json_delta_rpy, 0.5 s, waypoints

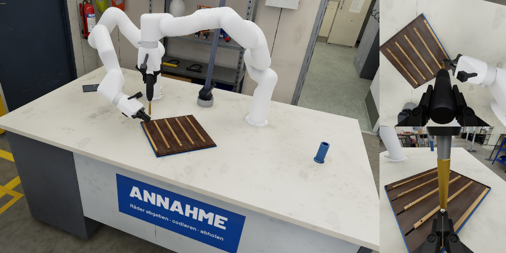R 414 -191 63, 0 91 -41, 100 0 0, 2. L 413 -166 282, 1 1 -100, 19 -98 -1, 35. Camera 1533 415 805, -81 -26 -52, -35 93 7

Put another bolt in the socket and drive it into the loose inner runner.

{"right": {"position": {"x": 0.0, "y": 0.0, "z": 0.1}, "grip": 0.00}, "left": {"position": {"x": -1.0, "y": 0.8, "z": -12.3}, "rotation": {"roll": -0.1, "pitch": 0.0, "yaw": 1.0}, "grip": 0.00}}
